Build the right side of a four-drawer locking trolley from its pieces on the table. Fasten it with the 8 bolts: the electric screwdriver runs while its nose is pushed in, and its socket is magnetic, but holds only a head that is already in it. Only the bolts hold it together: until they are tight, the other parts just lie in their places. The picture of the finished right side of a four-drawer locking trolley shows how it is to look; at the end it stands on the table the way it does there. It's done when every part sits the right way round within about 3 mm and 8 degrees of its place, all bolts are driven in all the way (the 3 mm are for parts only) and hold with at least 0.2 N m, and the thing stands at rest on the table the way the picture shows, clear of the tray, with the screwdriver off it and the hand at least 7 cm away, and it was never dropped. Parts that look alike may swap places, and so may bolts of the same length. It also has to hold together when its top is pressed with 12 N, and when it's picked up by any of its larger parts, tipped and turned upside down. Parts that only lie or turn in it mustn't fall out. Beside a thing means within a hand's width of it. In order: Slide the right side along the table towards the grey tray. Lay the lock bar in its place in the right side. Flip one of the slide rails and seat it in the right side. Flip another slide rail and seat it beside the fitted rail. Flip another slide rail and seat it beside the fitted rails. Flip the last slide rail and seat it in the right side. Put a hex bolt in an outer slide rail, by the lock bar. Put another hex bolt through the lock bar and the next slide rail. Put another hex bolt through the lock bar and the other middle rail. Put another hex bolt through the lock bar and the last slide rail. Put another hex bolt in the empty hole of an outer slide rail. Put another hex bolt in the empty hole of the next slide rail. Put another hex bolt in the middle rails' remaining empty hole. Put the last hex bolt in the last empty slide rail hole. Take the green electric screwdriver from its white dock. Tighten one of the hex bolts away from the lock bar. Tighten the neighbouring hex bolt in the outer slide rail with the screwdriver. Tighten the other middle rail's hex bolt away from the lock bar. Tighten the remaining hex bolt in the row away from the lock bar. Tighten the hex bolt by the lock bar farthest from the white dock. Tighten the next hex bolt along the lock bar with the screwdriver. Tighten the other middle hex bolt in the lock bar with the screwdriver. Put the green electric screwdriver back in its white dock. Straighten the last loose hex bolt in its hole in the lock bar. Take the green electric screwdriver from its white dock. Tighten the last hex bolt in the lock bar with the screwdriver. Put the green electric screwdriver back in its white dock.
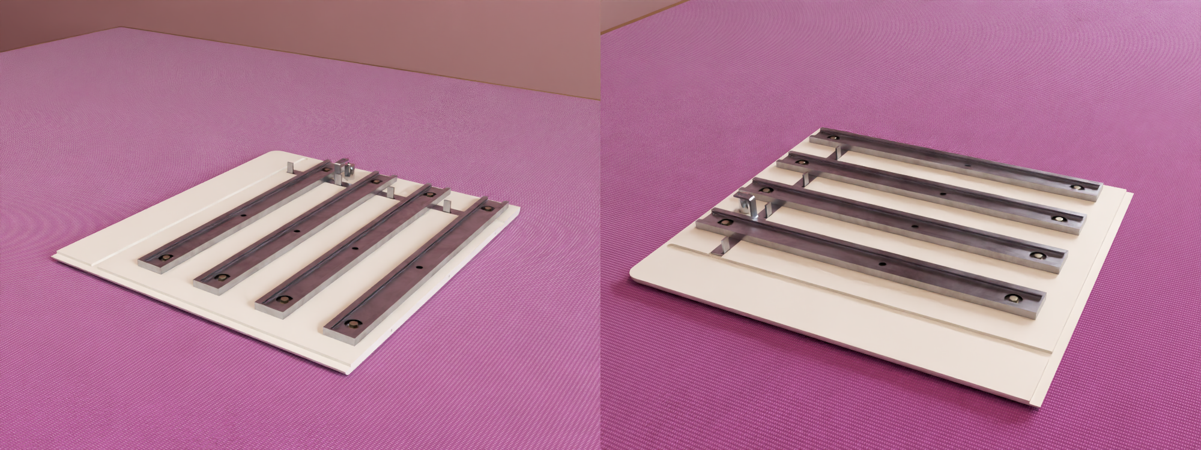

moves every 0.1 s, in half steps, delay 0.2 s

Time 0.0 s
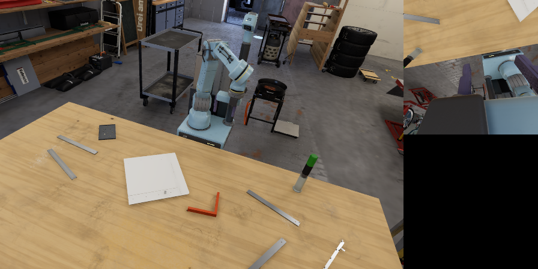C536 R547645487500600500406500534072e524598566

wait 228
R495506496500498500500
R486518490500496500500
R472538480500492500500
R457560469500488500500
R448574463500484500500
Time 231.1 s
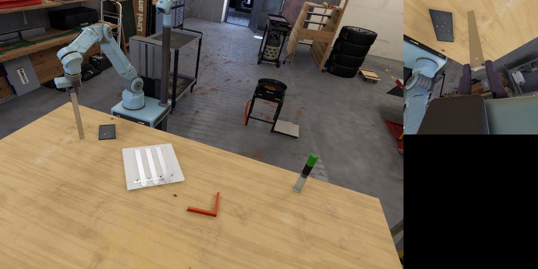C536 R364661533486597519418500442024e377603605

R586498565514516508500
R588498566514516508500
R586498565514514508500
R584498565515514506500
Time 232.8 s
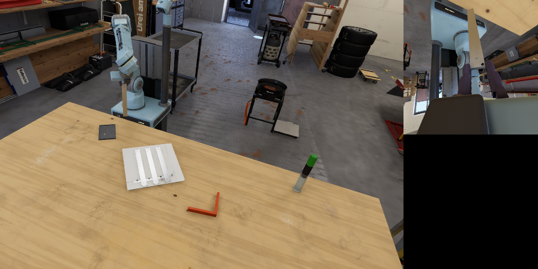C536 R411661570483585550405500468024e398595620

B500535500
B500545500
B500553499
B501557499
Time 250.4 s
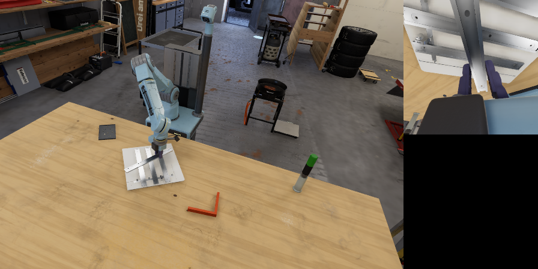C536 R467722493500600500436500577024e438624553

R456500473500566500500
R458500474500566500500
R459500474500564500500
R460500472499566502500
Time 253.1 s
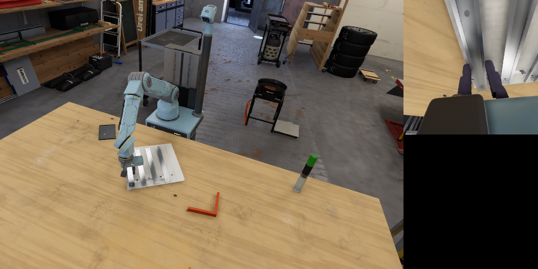C536 R432734470501600500595499533024e437641540

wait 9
R500500500
R499504502500502500500
R497508503
R497508503
R500506500
R500506500
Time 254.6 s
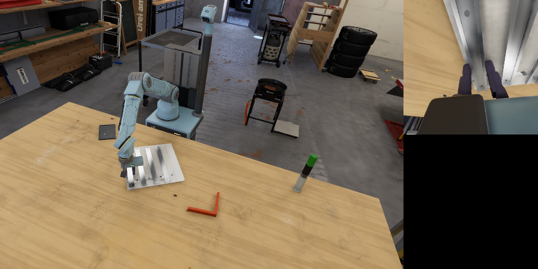C536 R432735471501600500595500532024e436641540

R500504500
R499502498
hold
hold
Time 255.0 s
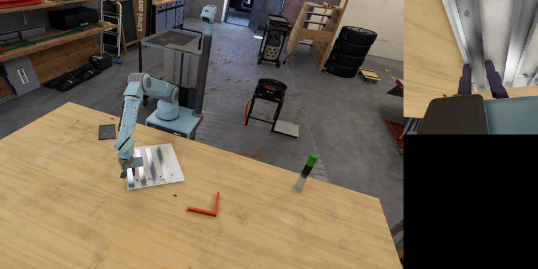C536 R432736471501600500595499532024e436642540

R501502498
R502500501
R504500501
R502500501
R500500500
hold
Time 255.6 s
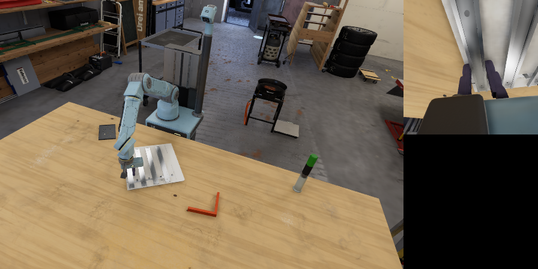C536 R432736471500600500595500532024e437642540

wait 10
R500502500500500500514
R500502500500500500508
hold
hold
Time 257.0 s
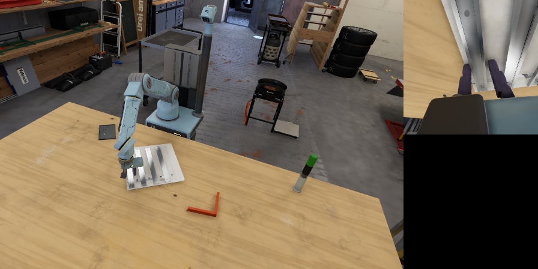C536 R432736471500600500595500532034e437642540

R500500500500500500503
R498498499
R496492499
R496474499
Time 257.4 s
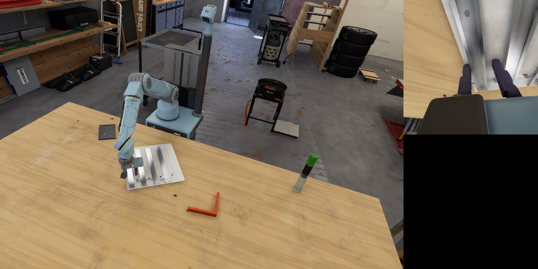C536 R432736471500600500595500532035e436642540

R498456499
R498450499
R500458500
R500476500
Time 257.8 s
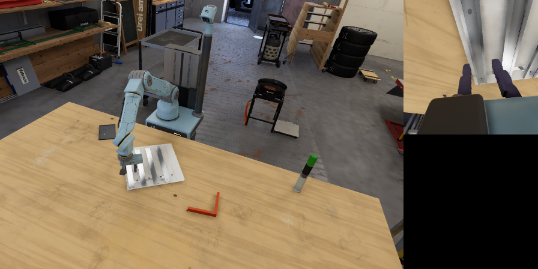C536 R431729471500600500595500532035e437639541

R500492500
hold
hold
hold
R500500500
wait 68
R500496500e491496502
R500486500
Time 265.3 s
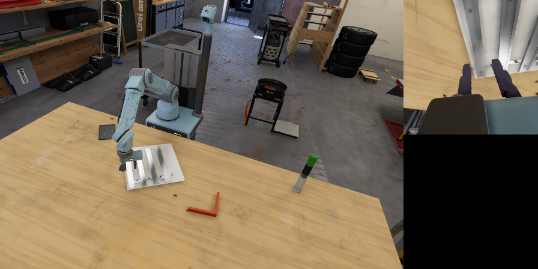C536 R431725471500600500595500532035e438637543

R500474500e496474501
R500462500e498458499
R498450499e499446498
R498444499e499440498
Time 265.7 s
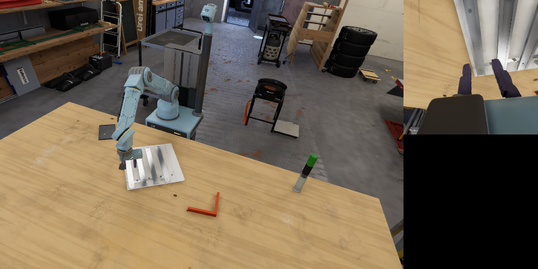C536 R431720471500600500595500532035e437631543

R500436500e499432498
R500432500e499424496
R500434500e496420493
R501436498e494416490
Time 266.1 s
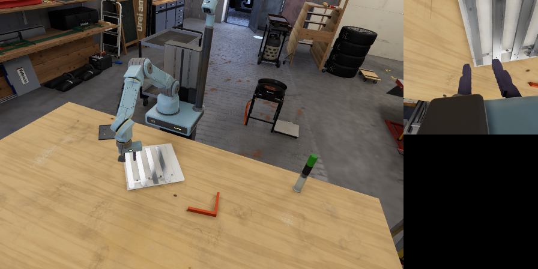C536 R431709471500600500595500532035e437623544

R500440500e491418487
R501450498e490422485
R501460498e490428483
R500474500e490440483
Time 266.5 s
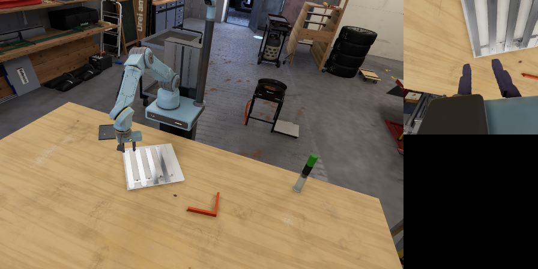C536 R431695471500600500595500532035e438611545

R500486500e490454485
Re491470487
hold
hold
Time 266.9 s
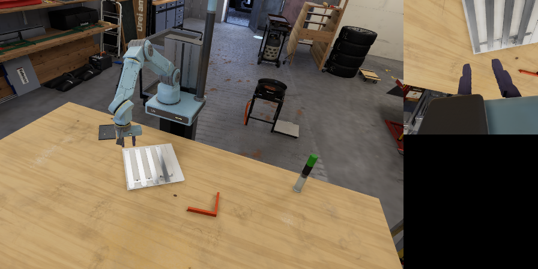C536 R431688471500600500595500532035e437601543

hold
hold
R500498500500498500477
R493504510498492499500
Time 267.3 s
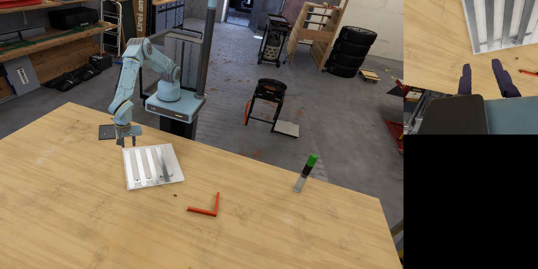C536 R431689471500600500595500532035e437601543

R481510524496486499500
R465520544495476496500
R454530562495462496500
R445534572493456496500
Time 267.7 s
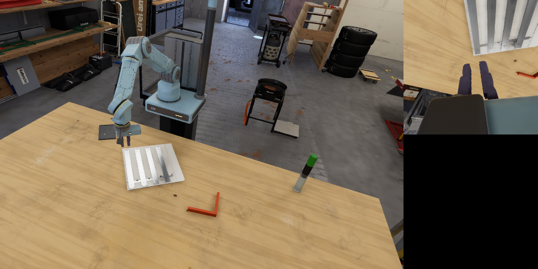C536 R429690473501600499593500537012e435599545

R444536576491454493500
R441538579493452494500e419496554
R442536575493454494500
R441538579494452492500
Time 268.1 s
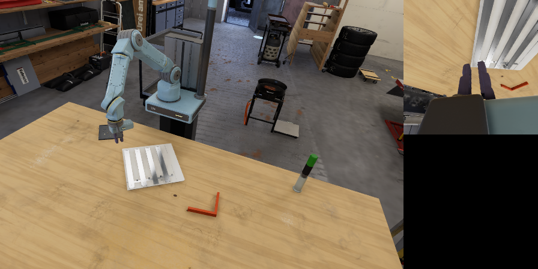C536 R416698490506600494574500567012e417596558

R442538581496452491500
R443538580496452491500
R444536576496454491500e424534564
R443538580498454491500
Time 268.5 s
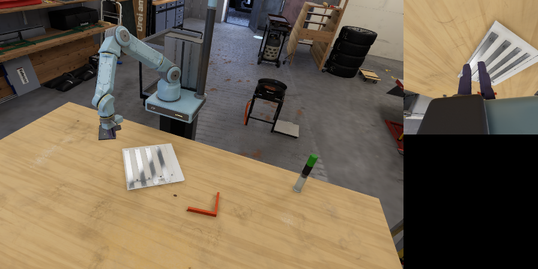C536 R403707508514599493545500589012e400599571

R442538581498454491500
R445536580498454491500
R444534582501452490500
R446534581501452490500e453542556
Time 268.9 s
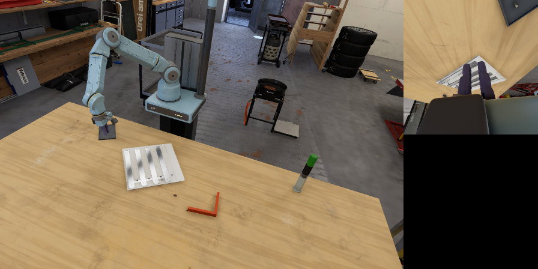C536 R392714523522598497515500599012e388606581

R446538581501452490500
R445538578502454492500
R447536572504458493500
R459528557504466495500e480530526
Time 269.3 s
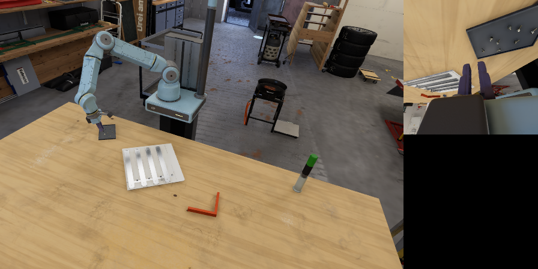C536 R378723543530595507474501597012e377617596

R472518540501476496500
R484508520501486498500
R494504507
R500502500502500501500
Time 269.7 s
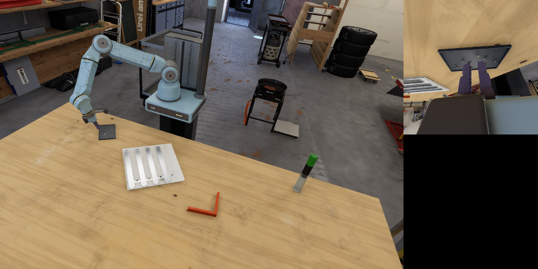C536 R370728555531594516453501588012e373622600

hold
hold
hold
hold
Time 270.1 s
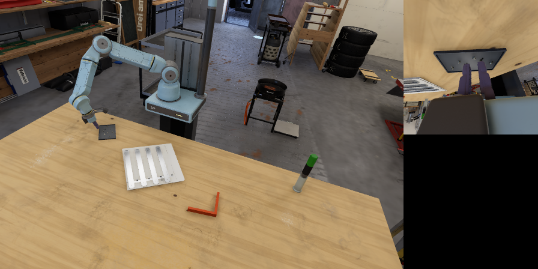C536 R370728555531594517452500588012e373622600

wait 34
R500498500
R502486501500496500500
R504476501499488502500
R506482502497470503500
R510494501495450505500
R514502502495438505500
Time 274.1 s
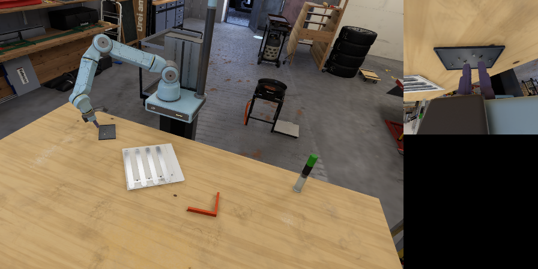C536 R370725555528594518446500584012e375618599

R514502502494436507500e511486484
R512504501495436505500
R515504500493434504500
R515504498493432504500
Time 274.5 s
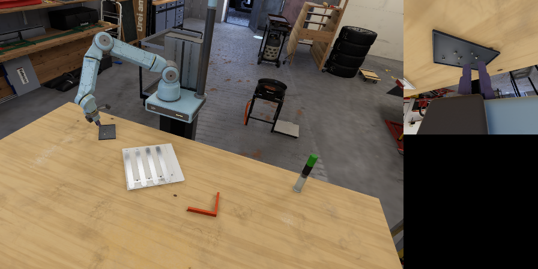C536 R373725555517596524417500556012e377615596

R515502498491434502500e507488496
R516502496492436500500
R515502498492436500500
R518502497492434500500e506488502
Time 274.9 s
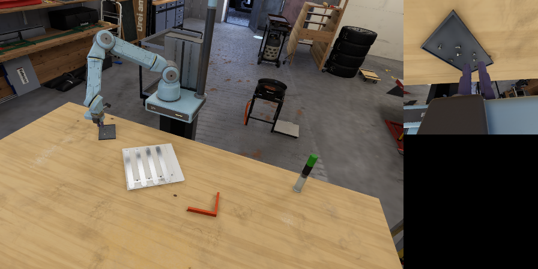C536 R376726555501598522400501502012e380612594

R518502497492434498500
R518502497493434496500
R518502497493436496500
R518502497493434494500e499496510
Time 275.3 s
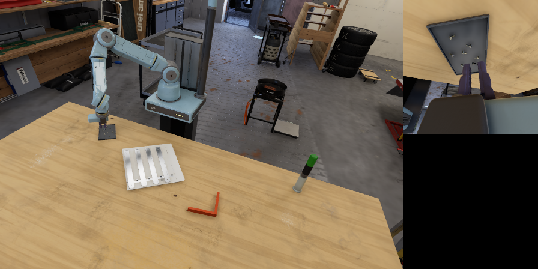C536 R380727554493599514412500453012e381609594

R519502499493436494500
R519504499496434493500
R517504499496436493500
R519504497496434493500e495502511
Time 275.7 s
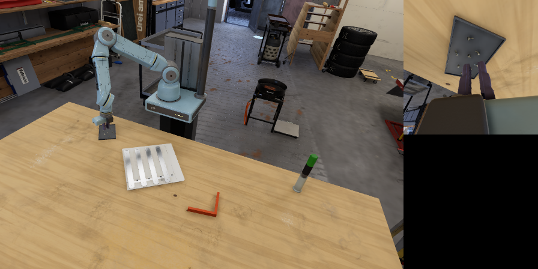C536 R384727553492600505445500416012e381608595

R519502497498434491500
R519504497500436492500
R519510497500444494500
R513522499499464496500
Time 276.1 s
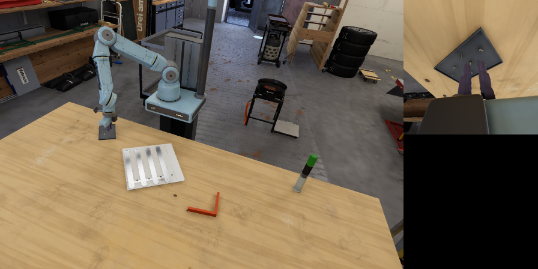C536 R389728553497600501493501400012e380609596

R506534502499484496500e485532496
R502526501501494498500
hold
hold
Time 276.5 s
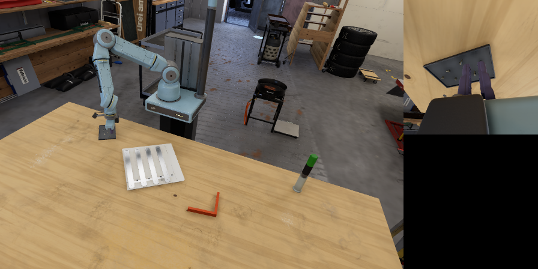C536 R391733553500600500517500401012e378613595

hold
hold
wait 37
R488500499500506494500
R473500499501512488500
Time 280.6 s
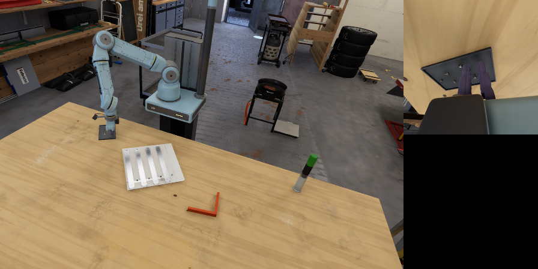C536 R391734553500600500517500401012e379613595

R458500501502516484500
R454500500501520482500
R457502498499520481500
R463504498500516484500
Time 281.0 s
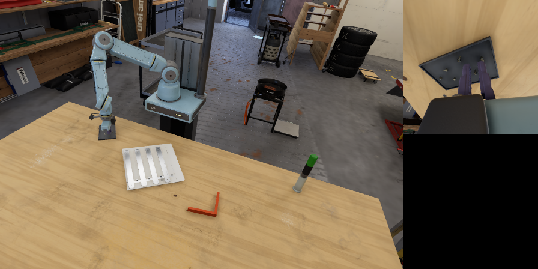C536 R385733553509600501507500400012e374619603

R478508498501510490500
R492514498
R500514500
R500512500
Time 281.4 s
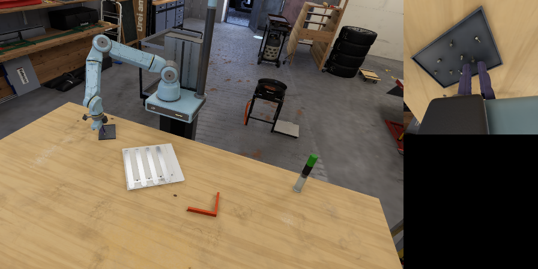C536 R378735552520598499497500400012e371625607

R500508500
hold
hold
hold
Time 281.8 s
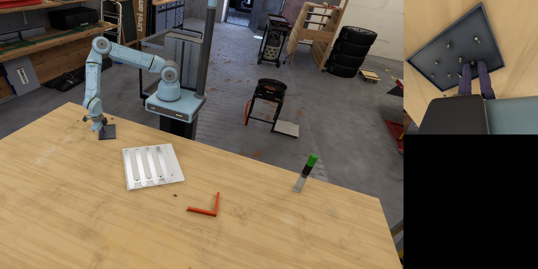C536 R378737552519598499497500400012e371626607

hold
hold
hold
R500502500
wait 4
R500502500500500500494
R500502500500500500494
R500502500500500500494
hold
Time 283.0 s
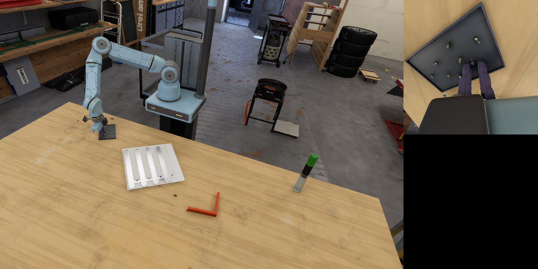C536 R378737552519598499497500400007e371626607

hold
hold
hold
hold
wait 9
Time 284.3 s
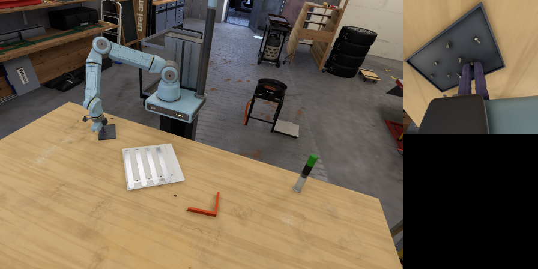C536 R378737552519598499497500400006e371626607

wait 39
R500498500
R500484500
R501466498
R505450489501498502500e511464505
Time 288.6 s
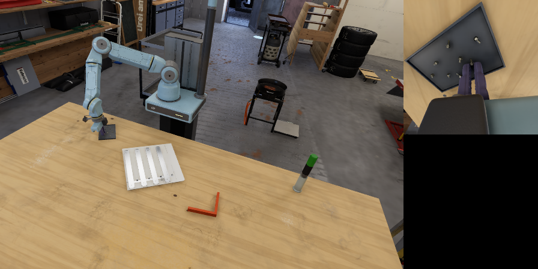C536 R378736552519598499497500400006e371625607

R513450477500498508500
R528464452499496518500
R544480431501492527500
R552492419502490530500
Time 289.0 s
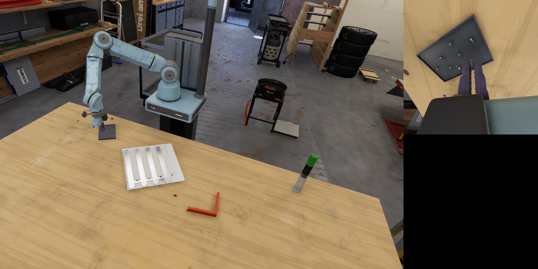C536 R380727548514599499498499400006e373618607

R553494415500490531500e564472383
R554494411497490532500
R553494413497492532500
R552496417497492532500e574494398
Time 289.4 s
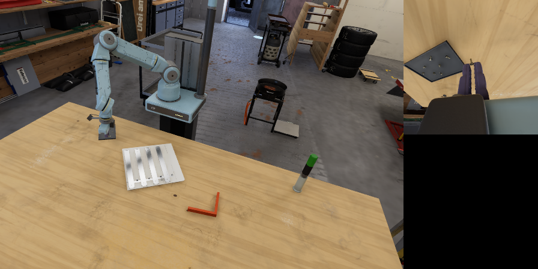C536 R393725528489599499506500400006e389609577

R555498416497490534500
R555500416497490532500
R555500414495490532500
R553498413495490532500e584524422
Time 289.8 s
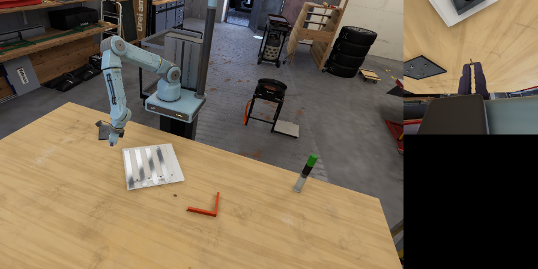C536 R405724509465594496513500401006e407609555

R553496415495492532500
R553496415493492531500
R555494416493490533500
R557496416493490533500
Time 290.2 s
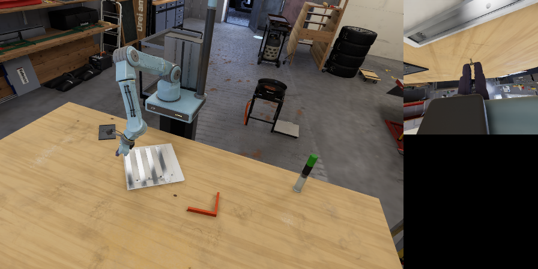C536 R416723490444582489520500402006e426614539

R559496415493490531500e595546450
R560496413493490531500
R552496417491492531500
R548500424492492529500
